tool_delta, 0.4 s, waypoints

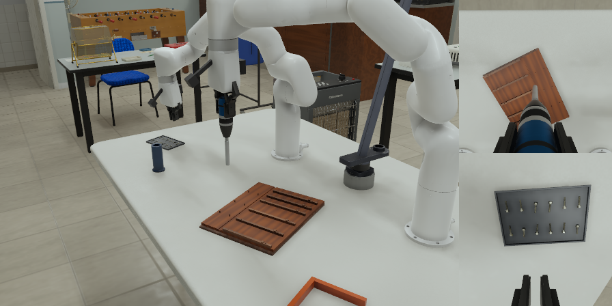R -252 566 1795, 8 99 8, -69 0 72, 10. L -20 337 1127, 0 100 0, -48 0 88, 37. Camera 688, -1 39 92, 100 3 0

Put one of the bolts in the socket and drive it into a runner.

R520480560500485501501 L500500498500500500490
